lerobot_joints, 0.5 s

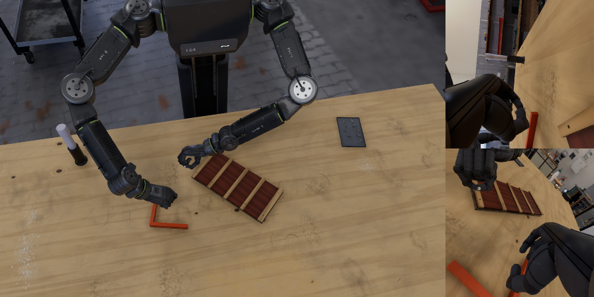R joints 76 47 -108 72 132 -46 -83, 530 -227 81, 0 0 -100, 12 99 0, 12, tips 14 22 90, 14 56 92, 5 36 62, -8 34 55, -18 33 50. L joints 63 17 -111 91 38 0 -22, 406 -144 70, 47 -50 -73, 51 83 -24, 0, tips 15 -34 90, 16 -45 91, 5 -36 59, -8 -34 53, -18 -33 48. Torso joints 771. Base. Camera 1077 -133 1200, -54 10 -84, 18 98 1
{"right_j1.pos": 75.7, "right_j2.pos": 46.7, "right_j3.pos": -107.9, "right_j4.pos": 72.3, "right_j5.pos": 132.1, "right_j6.pos": -46.0, "right_j7.pos": -82.9, "right_grip.pos": 15, "right_thumb_x.pos": 13.9, "right_thumb_y.pos": 22.1, "right_thumb_z.pos": 90.3, "right_index_x.pos": 14.3, "right_index_y.pos": 56.5, "right_index_z.pos": 91.6, "right_middle_x.pos": 5.4, "right_middle_y.pos": 36.4, "right_middle_z.pos": 62.3, "right_ring_x.pos": -8.3, "right_ring_y.pos": 33.6, "right_ring_z.pos": 55.4, "right_little_x.pos": -17.9, "right_little_y.pos": 32.9, "right_little_z.pos": 50.3, "left_j1.pos": 63.2, "left_j2.pos": 17.1, "left_j3.pos": -111.1, "left_j4.pos": 90.6, "left_j5.pos": 37.8, "left_j6.pos": 0.3, "left_j7.pos": -22.3, "left_grip.pos": 0, "left_thumb_x.pos": 14.9, "left_thumb_y.pos": -33.9, "left_thumb_z.pos": 89.7, "left_index_x.pos": 16.1, "left_index_y.pos": -45.0, "left_index_z.pos": 91.1, "left_middle_x.pos": 5.1, "left_middle_y.pos": -36.4, "left_middle_z.pos": 59.1, "left_ring_x.pos": -8.1, "left_ring_y.pos": -34.1, "left_ring_z.pos": 52.8, "left_little_x.pos": -18.1, "left_little_y.pos": -33.0, "left_little_z.pos": 47.8, "t1.pos": 771.0, "forward.pos": 0.0, "left.pos": 0.0, "turn_left.pos": 0.0}

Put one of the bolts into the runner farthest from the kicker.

{"right_j1.pos": 75.7, "right_j2.pos": 46.7, "right_j3.pos": -107.9, "right_j4.pos": 72.3, "right_j5.pos": 132.1, "right_j6.pos": -46.0, "right_j7.pos": -82.8, "right_grip.pos": 15, "right_thumb_x.pos": 13.8, "right_thumb_y.pos": 21.8, "right_thumb_z.pos": 90.1, "right_index_x.pos": 14.9, "right_index_y.pos": 57.3, "right_index_z.pos": 91.6, "right_middle_x.pos": 5.4, "right_middle_y.pos": 36.4, "right_middle_z.pos": 62.4, "right_ring_x.pos": -8.3, "right_ring_y.pos": 33.6, "right_ring_z.pos": 55.4, "right_little_x.pos": -17.8, "right_little_y.pos": 32.9, "right_little_z.pos": 50.3, "left_j1.pos": 70.3, "left_j2.pos": 16.2, "left_j3.pos": -122.1, "left_j4.pos": 87.3, "left_j5.pos": 28.8, "left_j6.pos": 15.9, "left_j7.pos": -28.4, "left_grip.pos": 0, "left_thumb_x.pos": 14.9, "left_thumb_y.pos": -34.9, "left_thumb_z.pos": 88.7, "left_index_x.pos": 16.4, "left_index_y.pos": -43.6, "left_index_z.pos": 89.8, "left_middle_x.pos": 5.0, "left_middle_y.pos": -36.5, "left_middle_z.pos": 58.4, "left_ring_x.pos": -8.1, "left_ring_y.pos": -34.1, "left_ring_z.pos": 52.9, "left_little_x.pos": -18.0, "left_little_y.pos": -33.0, "left_little_z.pos": 47.8, "t1.pos": 771.0, "forward.pos": 0.0, "left.pos": -0.1, "turn_left.pos": 0.0}
